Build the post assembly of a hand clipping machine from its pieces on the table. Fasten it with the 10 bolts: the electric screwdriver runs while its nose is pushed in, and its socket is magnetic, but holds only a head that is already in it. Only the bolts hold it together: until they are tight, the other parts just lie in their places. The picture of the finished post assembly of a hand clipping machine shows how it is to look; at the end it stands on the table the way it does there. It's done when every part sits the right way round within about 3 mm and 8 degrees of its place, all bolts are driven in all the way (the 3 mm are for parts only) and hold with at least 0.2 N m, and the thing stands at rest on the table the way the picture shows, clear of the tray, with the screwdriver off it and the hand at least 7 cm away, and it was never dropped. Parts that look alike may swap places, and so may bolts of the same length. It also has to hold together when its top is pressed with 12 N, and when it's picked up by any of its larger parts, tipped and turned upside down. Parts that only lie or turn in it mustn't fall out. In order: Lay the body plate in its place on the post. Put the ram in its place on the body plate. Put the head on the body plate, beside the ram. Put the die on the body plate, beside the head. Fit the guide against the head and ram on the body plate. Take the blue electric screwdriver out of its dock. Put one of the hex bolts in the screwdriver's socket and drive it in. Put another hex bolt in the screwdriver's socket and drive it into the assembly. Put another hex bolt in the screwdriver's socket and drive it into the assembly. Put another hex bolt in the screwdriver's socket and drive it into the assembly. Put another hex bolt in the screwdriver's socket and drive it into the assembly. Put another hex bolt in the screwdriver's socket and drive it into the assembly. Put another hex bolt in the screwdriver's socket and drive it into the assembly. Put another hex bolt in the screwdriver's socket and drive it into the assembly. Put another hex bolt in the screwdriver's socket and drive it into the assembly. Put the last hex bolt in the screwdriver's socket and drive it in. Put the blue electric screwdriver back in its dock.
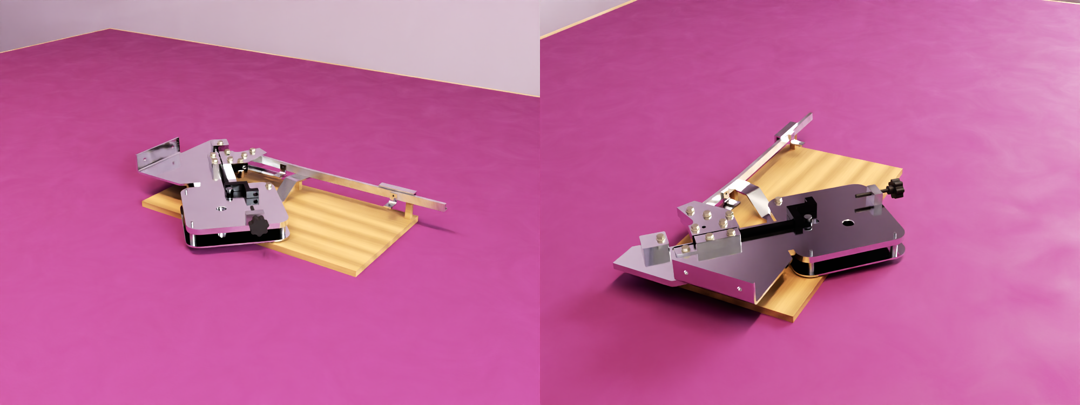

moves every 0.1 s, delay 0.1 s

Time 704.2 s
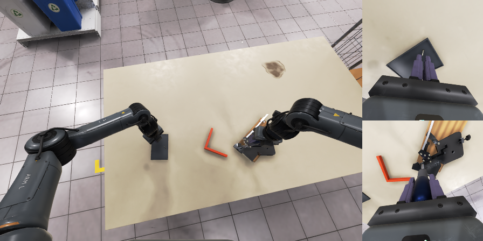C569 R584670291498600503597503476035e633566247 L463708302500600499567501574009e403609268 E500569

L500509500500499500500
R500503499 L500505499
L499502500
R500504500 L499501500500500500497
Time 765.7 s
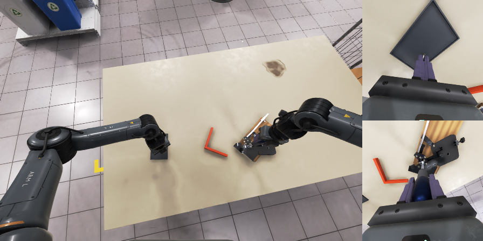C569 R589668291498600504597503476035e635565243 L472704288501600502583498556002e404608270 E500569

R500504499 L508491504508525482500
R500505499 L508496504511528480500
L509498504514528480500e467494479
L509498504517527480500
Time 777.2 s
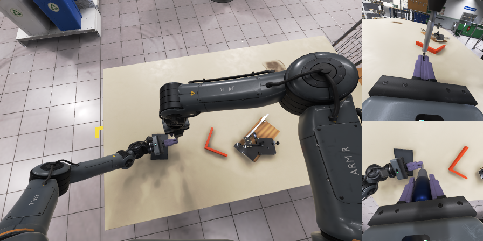C569 R491657298496600502596504528035e559559289 L492697295596506527527500404002e395625247 E500569

R500502500
R500501500
R499501500
hold
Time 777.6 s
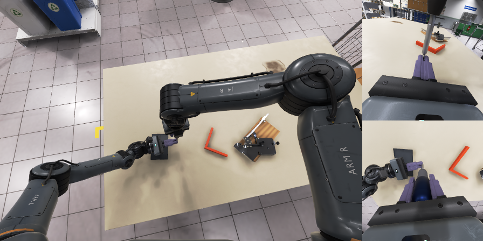C569 R491658298495600502596504528035e559560289 L492697295596507527527500404002e394625247 E500569

R500501499
hold
R501500501500501500500
R501500502500509500500
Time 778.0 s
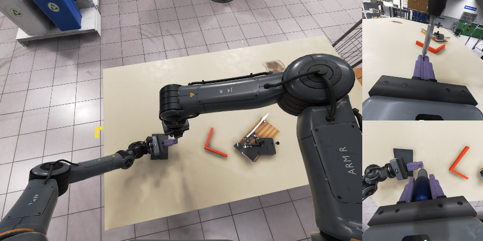C569 R490658297496600503596504528035e559560289 L492698295596507526527500404002e394625247 E500569

R500500503500519500500e499503500
R499501502500527499500 Le499502500
R497501500501530499500e496506500
R497501498501531500500e495497500
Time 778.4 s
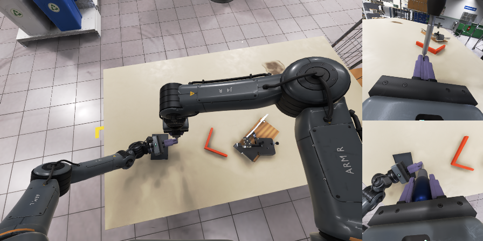C569 R491658298497600502600503502035e559562289 L492698295596507527527500404002e395626247 E500569

R498499498501532500500 Le502499500
R500501499501532501500e501501500
R502502498500532501500e501496500
R503499500499529501500 Le499501500
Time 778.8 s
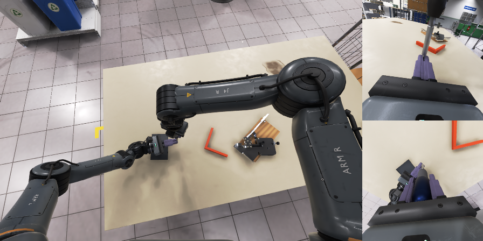C569 R491658298499600505590503456035e557562289 L492697295596507526526500404002e394625247 E500569

R503502502499525500500e502502500
R501502502500521500500
R499499503500517499500
R498501502500510499500 L500499500500500499500
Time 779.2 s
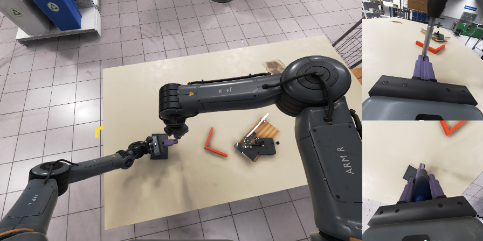C569 R493658298500600505566504425035e559561289 L492697295596507527527500404002e394625247 E500569

R498502501501502500500 L500499500
R499502499501488500500
R500502498501474500500
R501502498500466500500
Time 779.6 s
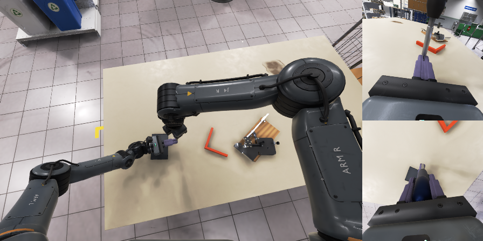C569 R492659298501600504564503424035e557562289 L492698295596507527527499404002e395625247 E500569

R502502499500462500500e499489499
R502502500500459500500
R502501501500459500500
R500501502500462500500
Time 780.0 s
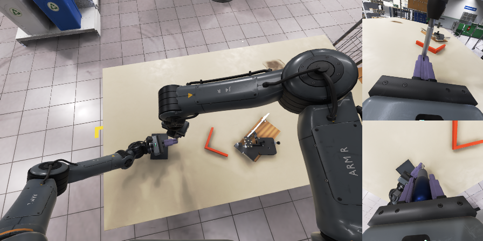C569 R492658298498600504595504469035e557556289 L492696295596507527527499404002e394624247 E500569

R499502502500466500500
R499502501501473499500
R499501500501480500500
R500501500501489500500
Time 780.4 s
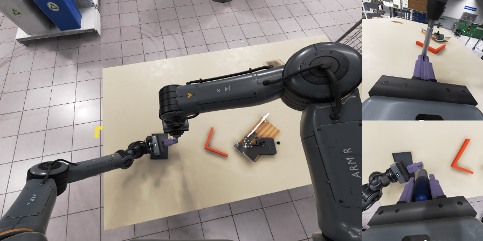C569 R490658298496600502598503518035e555553289 L492696295596507527527500404002e394624247 E500569

R501501500501496500500
hold
R500500500
hold
